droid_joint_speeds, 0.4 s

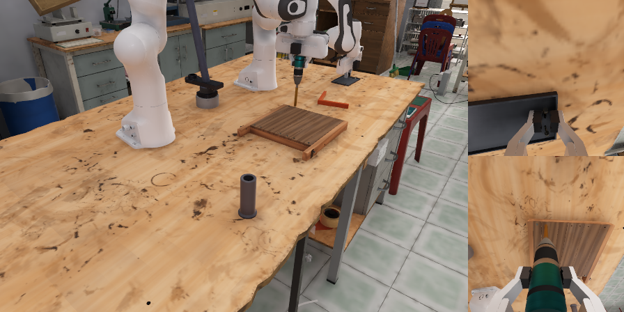R joints 30 14 29 121 -9 47 -25, 359 125 211, 0 0 -100, 100 0 0, 35. L joints -43 28 -9 142 0 3 -57, 349 747 18, 2 13 -99, 12 98 14, 10. Camera 935 -1072 560, -51 70 -50, 80 59 0

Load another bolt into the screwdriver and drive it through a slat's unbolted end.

[0.00, 0.00, 0.00, 0.00, 0.00, 0.00, 0.00, 1.00, 0.00, 0.00, 0.00, 0.00, 0.00, 0.00, 0.00, 0.88]
